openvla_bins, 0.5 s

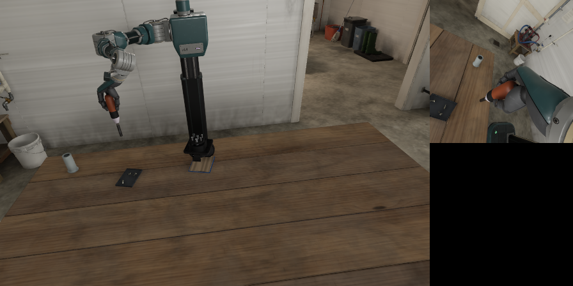R -440 -153 1124, 6 83 56, -97 -8 22, 26, tips 15 24 125, 23 66 125, 7 65 125, -10 43 56, -22 42 51. Base. Camera 761, -6 -83 -56

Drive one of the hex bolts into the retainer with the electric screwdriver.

144 123 130 128 145 139 28 128 128 128 128 128 128 128 129 129 128 128 128 128 128 128 128 128 128
